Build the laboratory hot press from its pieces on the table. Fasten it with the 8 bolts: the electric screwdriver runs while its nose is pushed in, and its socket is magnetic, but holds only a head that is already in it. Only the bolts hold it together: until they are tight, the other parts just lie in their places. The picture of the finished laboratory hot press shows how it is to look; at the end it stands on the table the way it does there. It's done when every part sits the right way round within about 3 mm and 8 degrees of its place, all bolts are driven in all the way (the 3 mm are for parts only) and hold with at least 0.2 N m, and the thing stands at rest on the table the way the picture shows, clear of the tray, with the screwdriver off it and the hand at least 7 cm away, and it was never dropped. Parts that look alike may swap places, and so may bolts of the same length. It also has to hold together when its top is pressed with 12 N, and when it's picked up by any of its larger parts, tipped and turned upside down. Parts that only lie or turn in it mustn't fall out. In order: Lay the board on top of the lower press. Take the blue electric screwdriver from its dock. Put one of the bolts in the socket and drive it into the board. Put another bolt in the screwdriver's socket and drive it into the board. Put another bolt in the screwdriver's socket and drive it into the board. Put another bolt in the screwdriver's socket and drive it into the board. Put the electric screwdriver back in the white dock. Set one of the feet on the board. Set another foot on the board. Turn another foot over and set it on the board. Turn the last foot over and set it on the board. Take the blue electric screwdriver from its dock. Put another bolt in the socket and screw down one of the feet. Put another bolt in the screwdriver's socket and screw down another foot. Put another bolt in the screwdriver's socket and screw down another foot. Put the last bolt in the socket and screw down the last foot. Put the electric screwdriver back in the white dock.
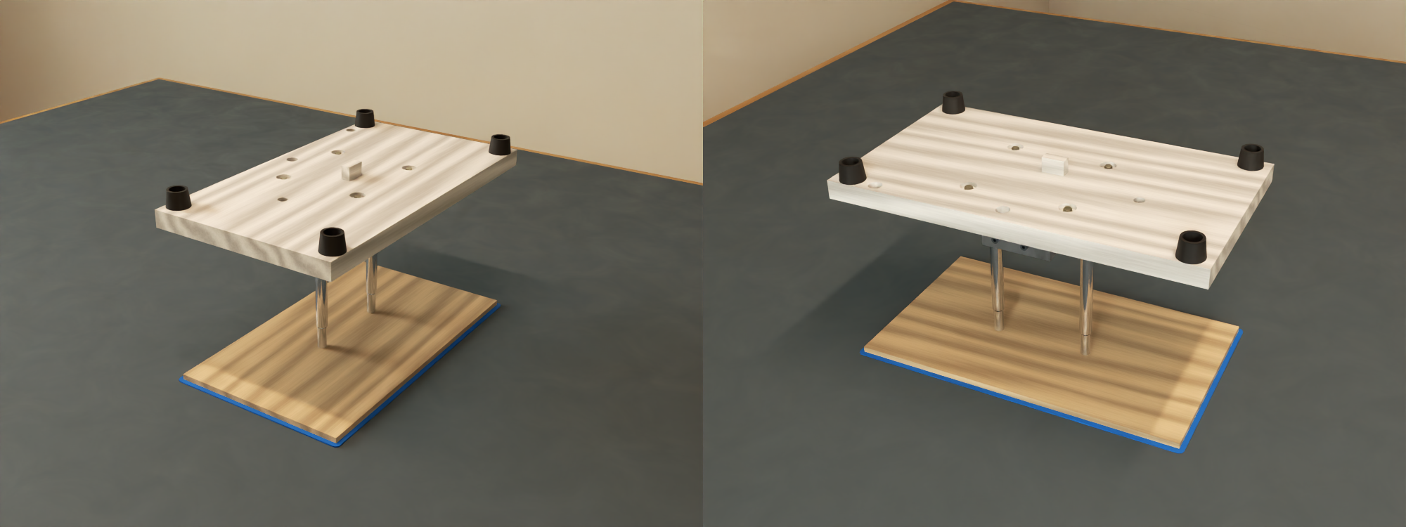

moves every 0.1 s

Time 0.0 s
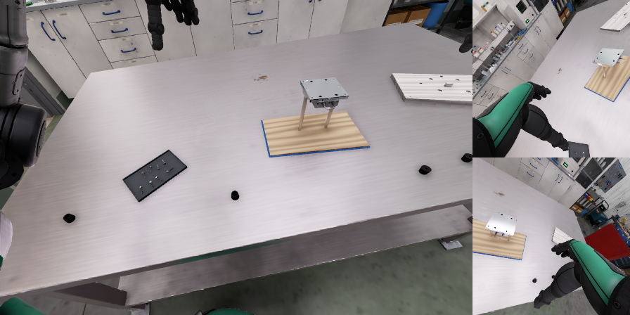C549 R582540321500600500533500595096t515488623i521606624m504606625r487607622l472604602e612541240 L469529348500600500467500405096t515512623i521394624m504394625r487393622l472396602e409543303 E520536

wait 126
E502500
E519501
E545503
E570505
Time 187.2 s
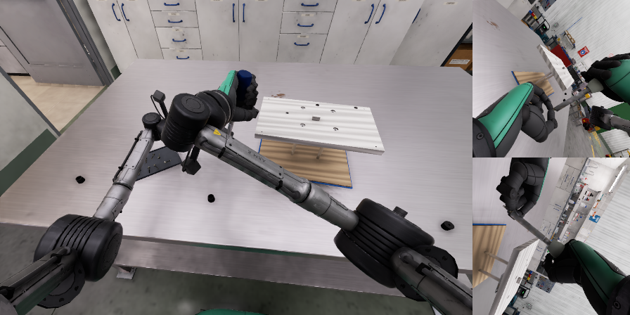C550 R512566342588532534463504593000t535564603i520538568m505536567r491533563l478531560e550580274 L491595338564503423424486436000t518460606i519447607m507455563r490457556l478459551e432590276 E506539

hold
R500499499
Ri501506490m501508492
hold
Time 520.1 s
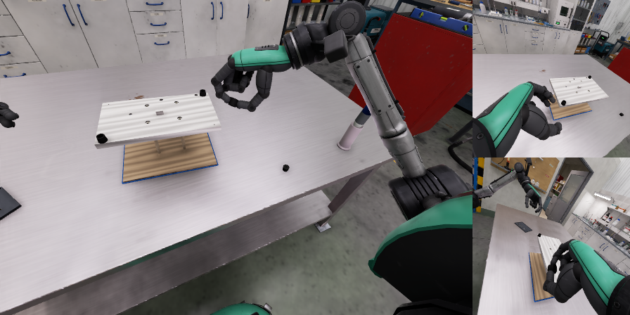C548 R501559334465593486408469523005t517533606i518561607m506544563r489542557l478542552e591574294 L413558308573566518531492405043t515482625i524424625m506425625r490460566l479461559e405588222 E476539

R467487499488511509500 L505499512490497485500
R462494499489511510500e478514504 L505499511489497485500
R458499498490511511500 L505499511488497486500e495491509
R456501498490511512500 L505499511488496487500
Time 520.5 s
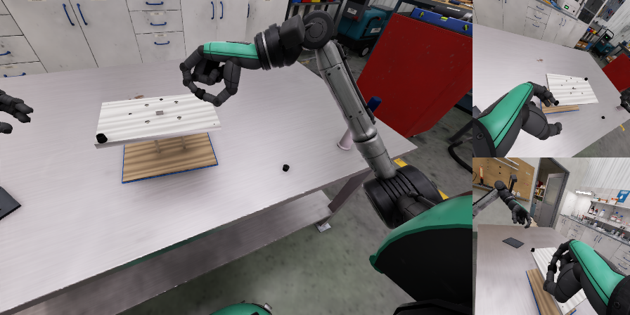C548 R484555336450584478418462543005t517533606i518561607m506544563r489542557l478542552e582578299 L416556315585552511531470410043t515482625i524424625m506425625r490460566l479461559e405584230 E476539

R456501497490511512500 L505499510488495488500e494490506
R456502496491511512500i500496498 L506499510487495488500e492490504
R456503497492511513500 L505498510487495488500
R456503497493511513500 L504499510487494488500
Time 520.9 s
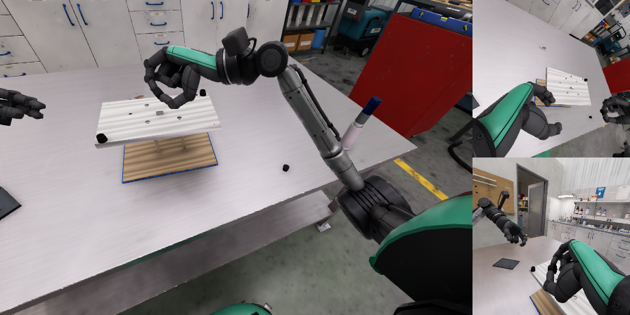C548 R464556332433570476433456560005t517533606i518561607m506544563r489542557l478542552e571585295 L419556317592538509529448420043t515482625i524424625m506425625r490460566l479461559e403581230 E476539

R456503497493511513500 L505500510487493488500
R457503497494511514500 L506500509488492489500e499496504
R459503497494511514500 L508499508488491489500e494495499
R464502497495510512500 L507499508489490489500
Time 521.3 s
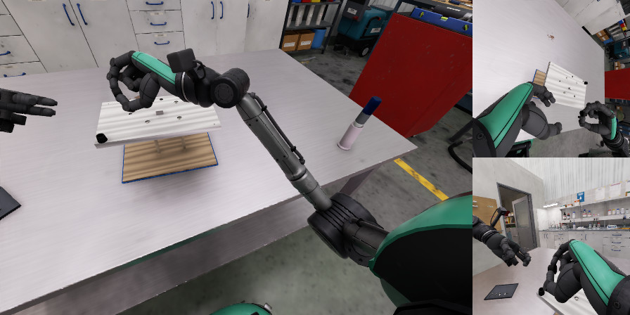C548 R446556333417553481452452573005t517533606i518561607m506544563r489542557l478542552e558592292 L422555323596524515528429435043t515482625i524424625m506425625r490460566l479461559e402578235 E476539

R470502498497508510500 L507500508490490489500
R478501499498507508500 L509500508491489489500
R484501499498505506500e485506488 L510500507491488488500
R490500499499503504500 L511500505493488488500
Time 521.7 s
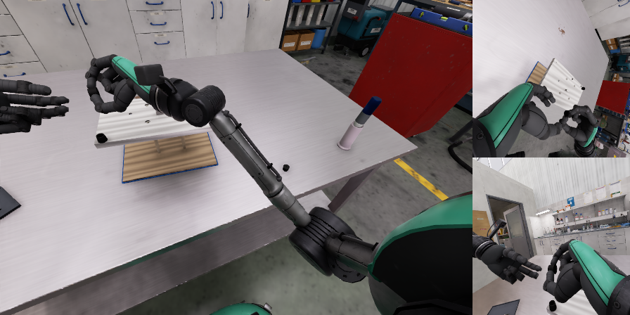C548 R437556333411544486463450579005t517533606i518561607m506544563r489542557l478542552e548597286 L425554327595510529524417450043t515482625i524424625m506425625r490460566l479461559e405580235 E476539

L511500504496488489500
R499501499 L513501505499490491500
L515500507500494494500
L516500507500497497500
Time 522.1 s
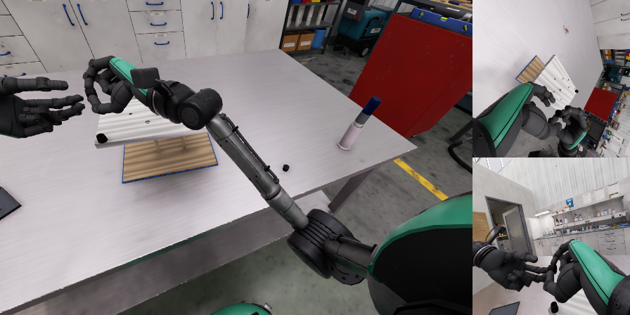C548 R436557331411543487464450579005t517533606i518561607m506544563r489542557l478542552e547598283 L431555328592500540520413454043t515482625i524424625m506425625r490460566l479461559e409586232 E476539

L514500506
L512500505
L510499504
L506499503
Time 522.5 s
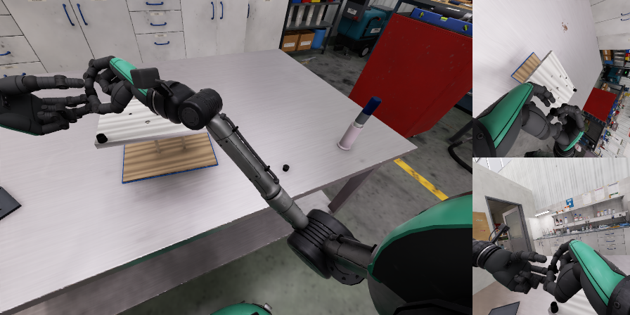C548 R436557331411543487464450579005t517533606i518561607m506544563r489542557l478542552e547598282 L436555330591500541520413454043t515482625i524424625m506425625r490460566l479461559e411587233 E476539

hold
hold
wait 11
Rt500503499
hold
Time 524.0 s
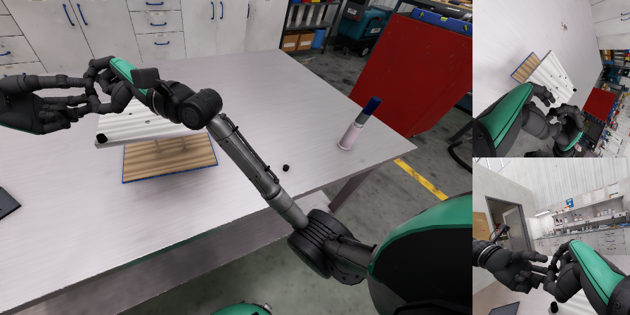C548 R436557331411543487464450579005t517533606i518561607m506544563r489542557l478542552e547598282 L436555330591500541520413454043t515482625i524424625m506425625r490460566l479461559e411587233 E476539

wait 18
Lt500496500i500502500m500502500
L501500500t500495500i500505500m500504500
L502501500t500494500i500507500m500507500
Lt500495500i500504500m500504500
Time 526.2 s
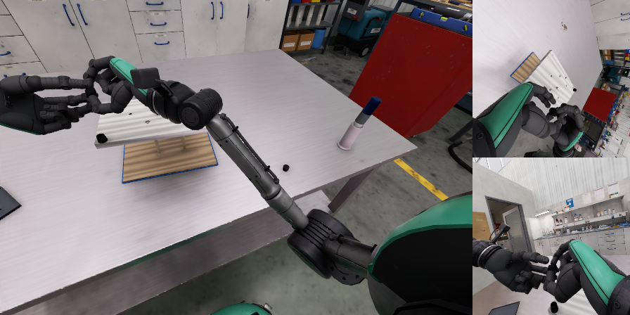C548 R436557331411543487464450579005t517533606i518561607m506544563r489542557l478542552e547598282 L436555330591500541520413454033t515477625i524429625m506429625r490460566l479461559e412587233 E476539

Lt500495500i500504500m500504500
R500499500 Lt500499499i500501500m501500500
Lt501495499i500503500m500503500r500500499l500500499
Lt501492498i500504499m500504499r500500497l501500497
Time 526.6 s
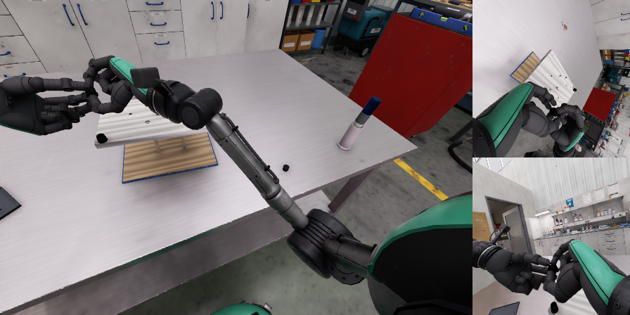C548 R436557331411543487464450579005t517533606i518561607m506544563r489542557l478542552e547598283 L436555330591500541520413454024t515472624i524433625m506433625r490460565l479461558e412587233 E476539

hold
Lt500494499i500503499m500503499r500500497l501499497
Ri501496498 Lt500499500i500501500m500501500r500500497l500500498
Lt500499500i500501500m500501500l500500498
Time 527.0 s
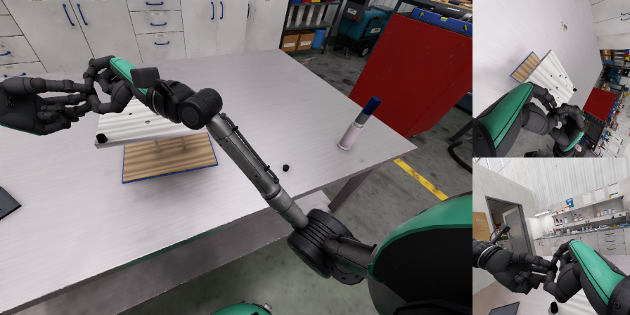C548 R436557331411543487464450579005t517533606i518561607m506544563r489542557l478542552e547598283 L436555330591500541520413454014t516466623i524436624m506436624r490460561l479461555e412587233 E476539

Lt500498500i500502500m500502500r500500497l500500498
Ll500499498
Lt500497499m500502500r500499497l500499498
Lt500496499i499502500m500502500
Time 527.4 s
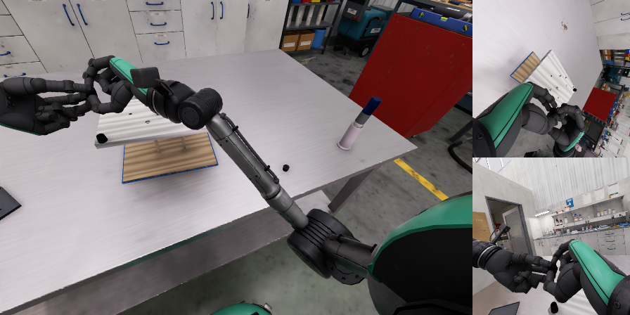C548 R436557331411543487464450579005t517533606i518561607m506544563r489542557l478542552e547598283 L436555330591500541520413454012t516465623i524437624m506437624r490459558l479460552e412587233 E476539

Lr500499498l500499499
Lm500503499r500499498
Li500503499l500499499
Lr500499499
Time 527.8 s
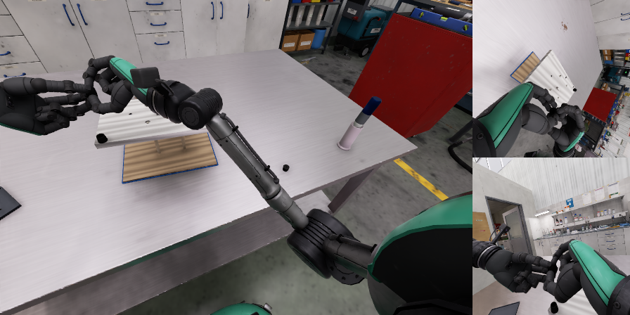C548 R436557331411543487464450579005t517533606i518561607m506544563r489542557l478542552e547598283 L436555330591500541520413454012t516465623i523438625m506438625r490458556l479459551e412587233 E476539

Lt500496499r500499499
Li500502500
hold
hold
Li499503499m500503499
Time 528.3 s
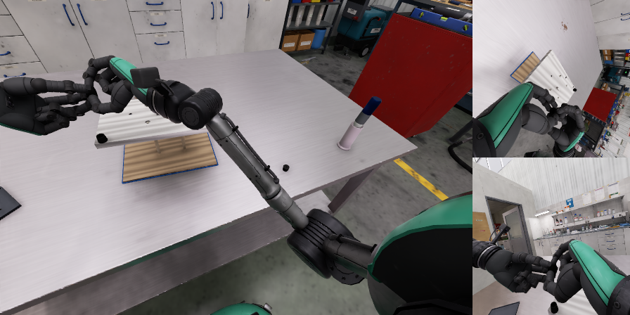C548 R436556331411543487464450579005t517533606i518561607m506544563r489542557l478542552e547598283 L436555330591500541520413454011t516464623i524438625m506438624r490457556l479458551e412587233 E476539

hold
hold
Lt500495499
hold
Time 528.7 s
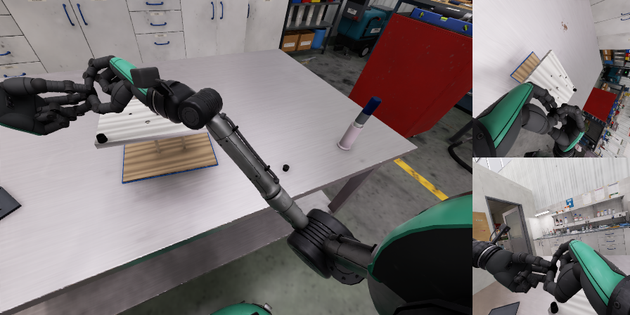C548 R436556331411543487464450579005t517533606i518561607m506544563r489542557l478542552e547598283 L436555330591500541520413454011t516465623i523439625m506438624r490457556l479458551e412587233 E476539

hold
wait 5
Rt500501500i500499500
Rt500499500i500501500
hold
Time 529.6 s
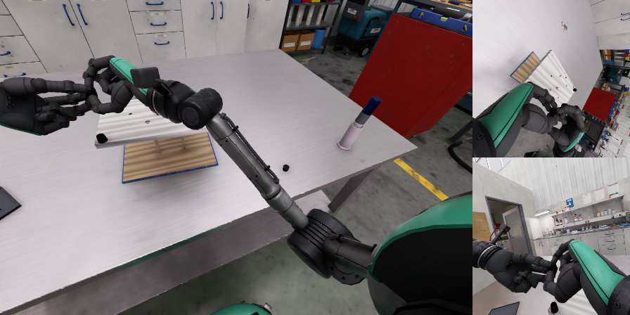C548 R436556331411543487464450579006t517532606i518562607m506544563r489542557l478542552e547598283 L436555330591500541520413454011t516464623i523438625m506438624r490457556l479458551e412587233 E476539

Rt500498500i500502499
Rt500497501i500502500
Rt500495500i500504500m500500501
Rt499492499i498509500m500499505r500500503l501498503
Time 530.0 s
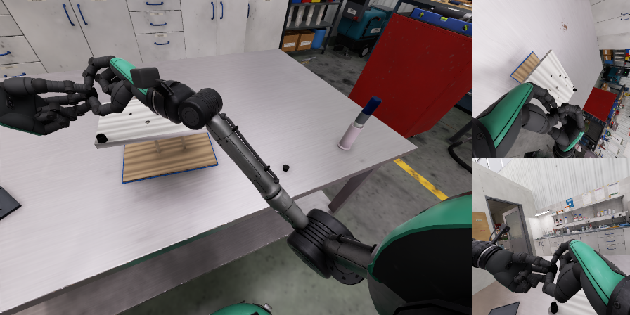C548 R436557331411543487464450579011t517528607i518564607m506544564r489542557l478542552e547598283 L436555330591500541520413454011t516465623i523439625m506438624r490457556l479458551e412587233 E476539

Rt499492500i498509501m500500506r500499504
Rm500500506l501498503
Ri500502500m500500506r501498504l500499505
hold
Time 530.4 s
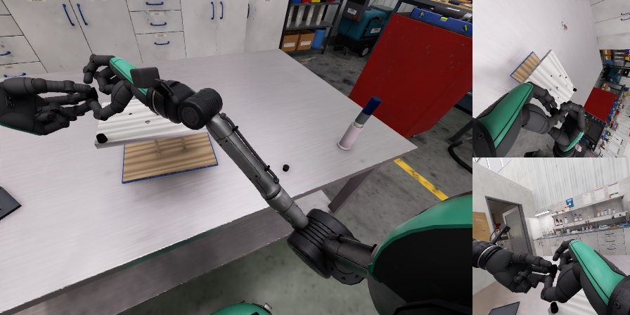C548 R436557331411543487464450579023t516521607i516573608m506544571r490540562l479539556e547598283 L436555330591500541520413454011t516465623i523439625m506438624r490457556l479458551e412587233 E476539

Rr500499503
Rm500500501r500500502
R501500500t500502500i500499500r500501502l500500501
R511500505
R524500510501500499500t500504499i500496499m500500498r500501499l500501498
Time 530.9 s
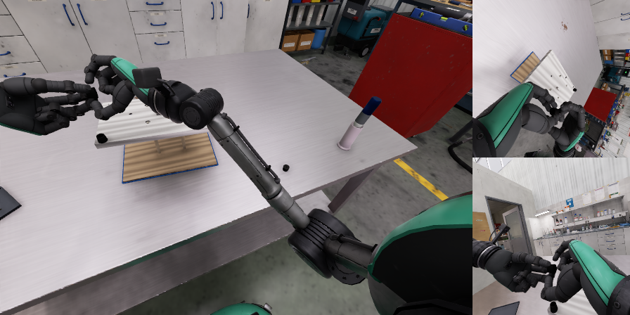C548 R437557332411543487464450579021t516522607i517572607m506544574r490540565l479539560e549598283 L436555330591500541520413454011t516465623i523439625m506438624r490457556l479458551e412587233 E476539

R537499513502498495500t501504499m500500497r500500497l501500497 L494499498500501502500
R544497513504495489500t501504499i501497499m500500497l501500497 L486499495500504504500
R547496511505494486500i500498500m500500497r500500497l501500497 L485500497500508507500
R548497509505494485500t500502500i500498500m500500497r500500497 L489500502500511511500
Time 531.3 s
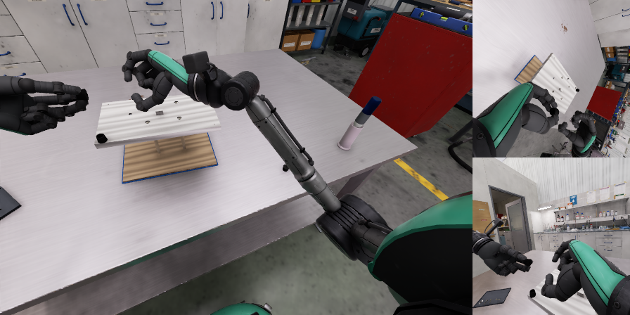C548 R455557337418555485454451574015t517526605i517568606m506544570r490540562l479539556e565592290 L432555329593505535522415453011t516465623i523439625m506438624r490457556l479458551e409584234 E476539

R549497507506494486500t500497501i500502501m500500504r500501503l499500503 L492501506501513514500
R550497506506494486500l499501504 L493501509503513514500
R550498506506494486500l499500503 L494502511504512514500
R549498506507494486500r500499502l500500502 L494503513505511515500
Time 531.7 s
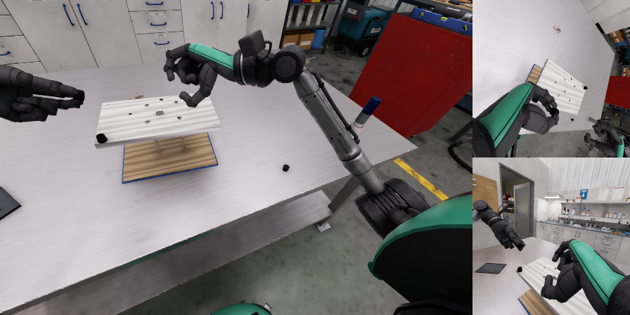C548 R476556340432572485439456566018t517524606i517570607m506544574r490541565l478540559e581583293 L429557332596523518529422445011t516465623i523439625m506438624r490457556l479458551e405575240 E476539

R548498507507493486500 L495504514506511515500
R548498507508493486500 L496505516506510515500
R549498507508494486500 L496505516506509515500
R550499506508494486500 L497504514507509516500
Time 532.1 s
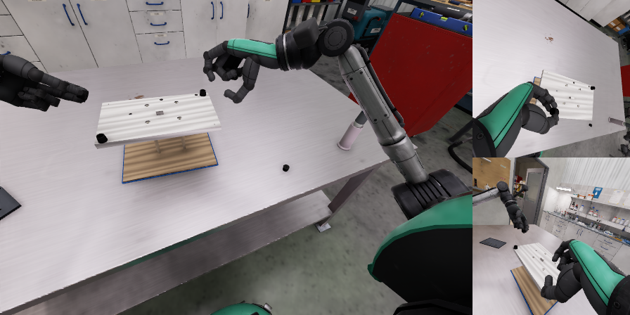C548 R497556343449585489426462555018t517524606i517570607m506544574r490540566l478539560e593574292 L426560338590543506536434434011t516465623i523439625m506438624r490457556l479458551e404567246 E476539

R550498505509494487500 L498503513507509516500
R549499505510494487500 L499503513506509516500i500502500
R547504506510494487500 L499503513506509516500
R545511506510493486500 L498504513506509516500
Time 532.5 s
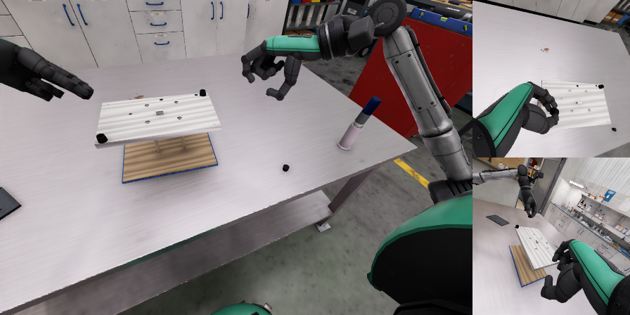C548 R518557346465594499416469544018t517524606i517570607m506544574r490540566l478539560e603568288 L425562343578563499539450423011t516464623i524438625m506438624r490457556l479458551e405561251 E476539

R538524505511493486500 L498504513505509516500t501494498i500503499m499503499
R531536503512494487500 L499504513504509516500
R524544502512494488500 L499503514504509516500
R520546501511494489500 L499503514504509516500
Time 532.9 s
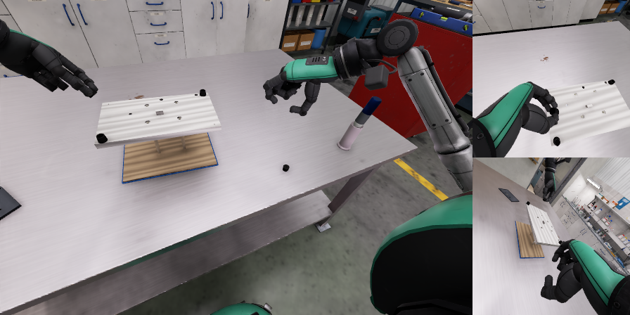C548 R533571348482598513407479531018t517524606i517570607m506544574r490540566l478539560e606572279 L424565349561579493538464415010t516464623i524439625m506438624r490457556l479458551e407556255 E476539

R517547501511494489500 L499504513504510516500
R516547500512495489500 L499505513504511515500t500495499
R516547500513495490500 L499506514504512515500
R516547499513494491500 L499506515503512515500
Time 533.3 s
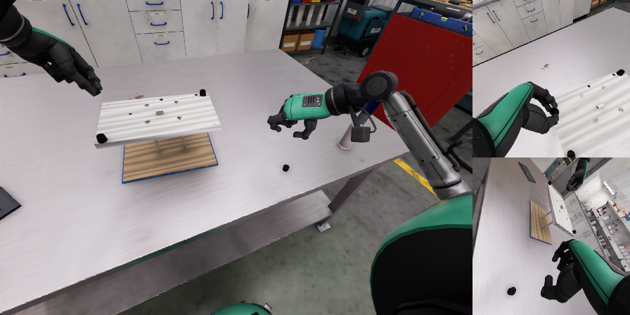C548 R540591349495596529403489521018t517524606i517570607m506544574r490540566l478539560e607579267 L422567355540591490530476407010t516464623i524439625m505438624r490457556l479458551e410551259 E476539

R516546499512495491500 L498507516503512514500i499503499
R516545500511496492500 L498508517504513513500
R513540500510496494500 L498508515505514513500
R509532499509496495500 L498508513505514512500
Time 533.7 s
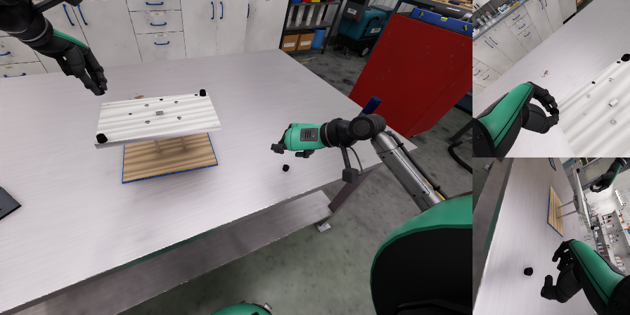C548 R547610349503590544401497513018t517524606i517570607m506544574r490540566l478539560e606584255 L421571362519598488515486402010t516464624i524439625m505439624r490457556l479458551e415547263 E476539

R504524499506497496500 L499507510506514511500
R501518499503499498500 L499508507507514509500
R500510500 L500507504507513507500
L500505502507510505500
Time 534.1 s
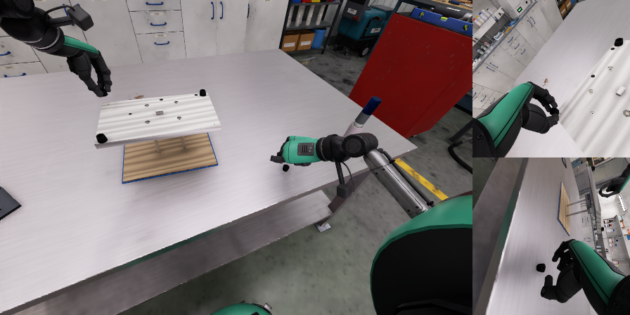C548 R548618349505587550401500510018t517524606i517570607m506544574r490540566l478539560e605585251 L420574365503600495496495400010t516464624i524439625m505439624r490457556l479458551e415548263 E476539

L500507500505506503500
L500510500503503501500
L500508500
hold
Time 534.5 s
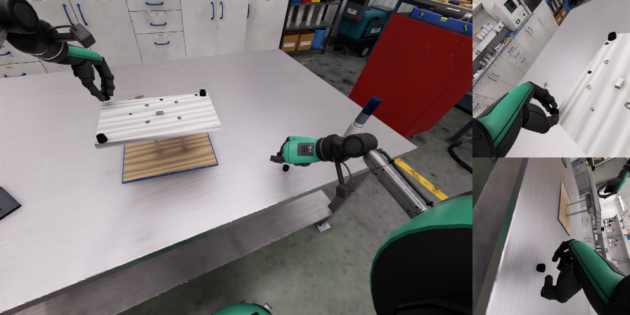C548 R548618349505587550401500510018t517524606i517570607m506544574r490540566l478539560e605585251 L420578366500600500489500401010t516464624i524439625m505439624r490457556l479458551e414552261 E476539

L500500499t500494498
hold
hold
hold
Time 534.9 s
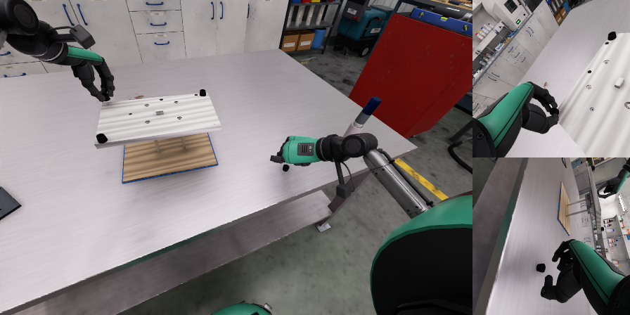C548 R548617349505587550401500510018t517524606i517570607m506544574r490540566l478539560e605585251 L420578366500600500490500401010t515464623i524439625m505438624r490457556l479458551e413552261 E476539

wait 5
Li499504499
hold
hold
hold
Lm501503500
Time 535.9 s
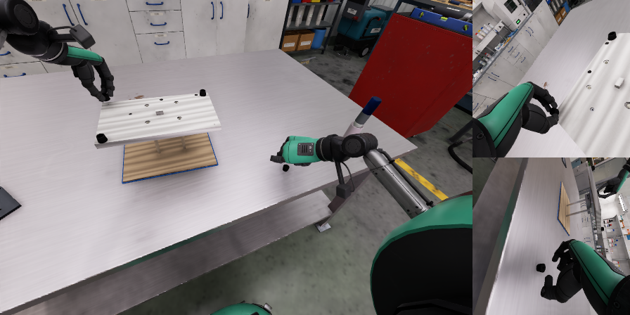C548 R548617349505587550401500510018t517524606i517570607m506544574r490540566l478539560e605585251 L420578365500600500490500401010t515464623i523439625m506438625r490457556l479458551e413552261 E476539

hold
hold
hold
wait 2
Li500503499
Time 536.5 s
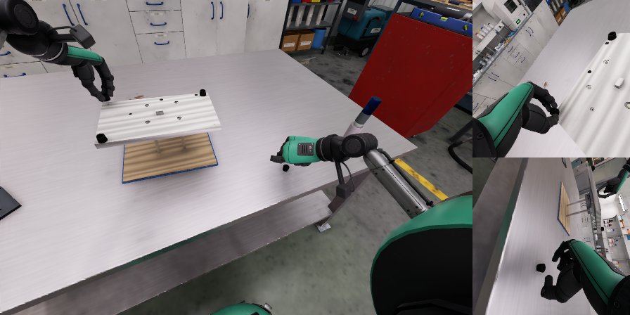C548 R548617349505587550401500510018t517524606i517570607m506544574r490540566l478539560e605585251 L420578365500600500490500401010t515464623i523439625m507438626r490457556l479458551e413552261 E476539

hold
hold
Lm500504498
hold
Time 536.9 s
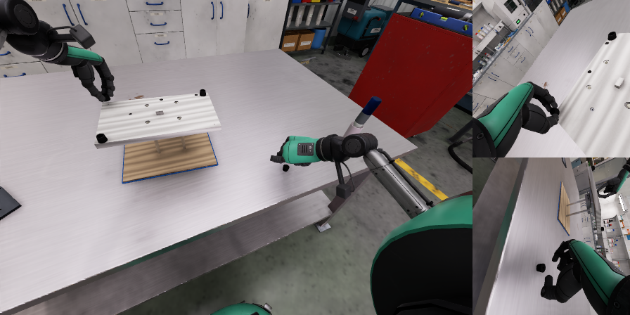C548 R548617349505587550401500510018t517524606i517570607m506544574r490540566l478539560e605585251 L420578365500600500490500401010t515464623i524439625m507439625r490457556l479458551e413552261 E476539

L500501500
L500503500
L501504500
L501505500
